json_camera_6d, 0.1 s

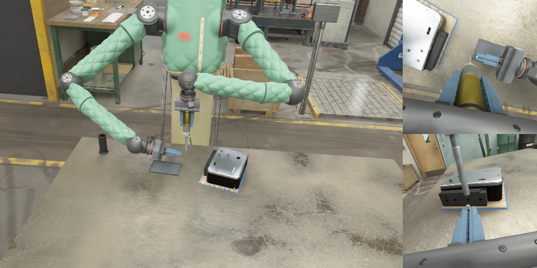R -110 97 1683, 97 22 9, -3 47 -88, 2. L -66 -49 1593, -5 86 51, -100 -7 2, 33. Base. Camera 1041, 5 -86 -51
{"right": {"position": [-0.110, 0.097, 1.683], "rotation": [0.238, -0.853, -0.464, -0.030, 0.471, -0.881], "gripper": 0.002}, "left": {"position": [-0.066, -0.049, 1.593], "rotation": [-0.050, 0.509, -0.859, -0.997, -0.071, 0.016], "gripper": 0.033}, "base": [0.000, 0.000, 0.000]}

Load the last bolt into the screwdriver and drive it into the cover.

{"right": {"position": [-0.100, 0.096, 1.682], "rotation": [0.178, -0.844, -0.506, -0.044, 0.507, -0.861], "gripper": 0.000}, "left": {"position": [-0.066, -0.050, 1.592], "rotation": [-0.049, 0.509, -0.859, -0.997, -0.072, 0.015], "gripper": 0.000}, "base": [0.000, 0.000, 0.000]}
